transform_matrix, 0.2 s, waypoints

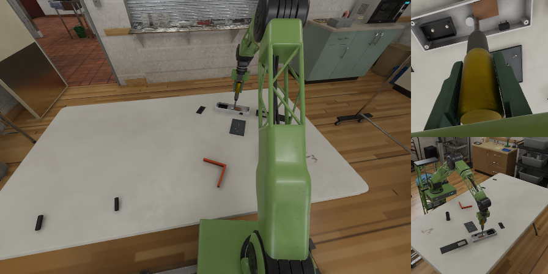R 963 11 167, -13 4 -99, -23 -97 -1, 35. Base. Head 2 48. Camera 19 197 747, 67 2 -74, 3 -100 0
matrix: 0.965 -0.230 -0.127 0.963 -0.227 -0.973 0.037 0.011 -0.132 -0.007 -0.991 0.167; gripper: 0.035
base: 0.000 0.000 0.000
head: 0.034 0.836

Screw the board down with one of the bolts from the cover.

matrix: 0.965 -0.230 -0.129 0.963 -0.227 -0.973 0.039 0.011 -0.135 -0.008 -0.991 0.164; gripper: 0.000
